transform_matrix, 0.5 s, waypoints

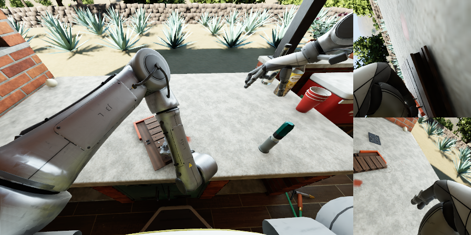R 539 -379 281, 0 0 -100, 64 77 0, 104, tips 9 -10 133, 26 112 135, 7 112 136, -11 43 71. L 424 55 40, 16 91 -38, -98 20 6, 0, tips 19 -45 122, 20 -57 123, 7 -47 76, -11 -44 68. Base. Camera 135 -7 549, 69 -3 -72, -4 -100 0
right matrix: -0.766 0.643 -0.002 0.539 0.643 0.766 0.001 -0.379 0.002 -0.001 -1.000 0.281; gripper: 0.104; thumb: 0.009 -0.010 0.133; index: 0.026 0.112 0.135; middle: 0.007 0.112 0.136; ring: -0.011 0.043 0.071
left matrix: -0.130 -0.978 0.163 0.424 -0.366 0.200 0.909 0.055 -0.921 0.059 -0.384 0.040; gripper: 0.000; thumb: 0.019 -0.045 0.122; index: 0.020 -0.057 0.123; middle: 0.007 -0.047 0.076; ring: -0.011 -0.044 0.068
base: 0.000 0.000 0.000

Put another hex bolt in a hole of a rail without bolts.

right matrix: -0.765 0.643 -0.003 0.539 0.643 0.765 -0.001 -0.379 0.002 -0.002 -1.000 0.280; gripper: 0.103; thumb: 0.009 -0.010 0.134; ring: -0.011 0.043 0.070
left matrix: -0.130 -0.978 0.163 0.424 -0.367 0.200 0.909 0.055 -0.921 0.058 -0.385 0.037; thumb: 0.018 -0.046 0.122; index: 0.020 -0.056 0.123; middle: 0.007 -0.047 0.075
